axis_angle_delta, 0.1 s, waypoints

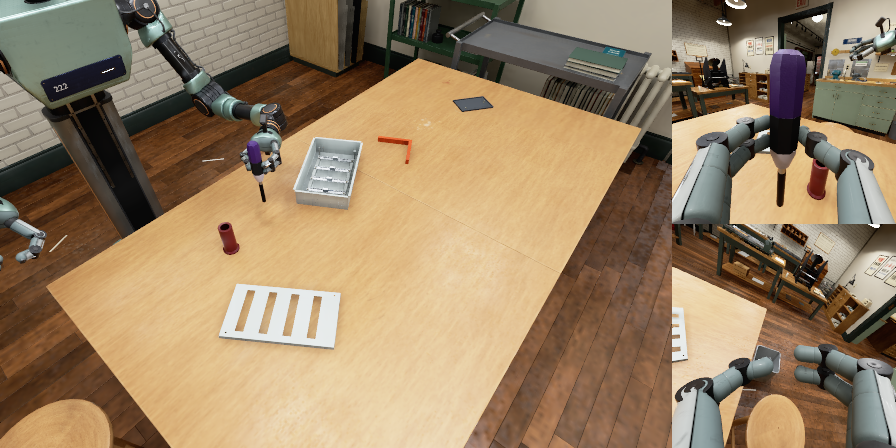R 701 -399 365, 92 -14 -36, 6 -87 49, 20, tips 0 -19 129, 12 18 131, -12 18 131. L 667 150 230, 59 -81 -3, -81 -59 -2, 24, tips 0 21 146, 12 -20 147, -12 -20 146. Base. Camera 1379 -342 877, -46 52 -72, 76 65 -1

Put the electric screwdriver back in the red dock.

right position: 0.0 0.0 0.0; gripper: 1.9; thumb: 0.0 0.1 0.0; index: 0.0 0.0 0.0; middle: 0.0 0.0 0.0
left position: -0.4 -8.6 3.0; rotation: 0.05 -0.23 -0.97 8.3; gripper: 1.0; thumb: 0.0 -2.4 -1.0; index: 0.0 1.8 -0.6; middle: 0.0 1.7 -0.6
base: 0.0 0.0 0.0
